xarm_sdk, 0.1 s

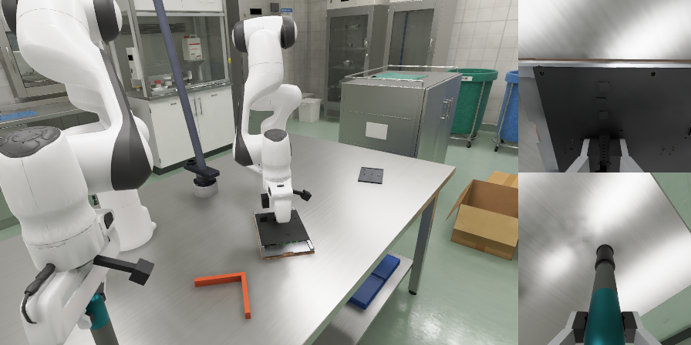R 510 -590 204, 0 0 -100, 70 -71 0, 31. L 392 0 37, 0 0 -100, 78 -63 0, 8. Camera 964 -655 585, -64 65 -41, 73 69 -5
right.set_servo_cartesian([510.2, -589.7, 204.3, -179.8, -0.2, 44.8])
right.set_gripper_position(332)
left.set_servo_cartesian([391.6, -0.4, 37.2, 179.8, -0.1, 51.2])
left.set_gripper_position(87)

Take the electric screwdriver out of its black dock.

right.set_servo_cartesian([510.1, -589.8, 204.5, -179.8, -0.3, 44.9])
right.set_gripper_position(2)
left.set_servo_cartesian([391.6, -0.4, 36.2, 179.8, -0.1, 51.2])
left.set_gripper_position(0)
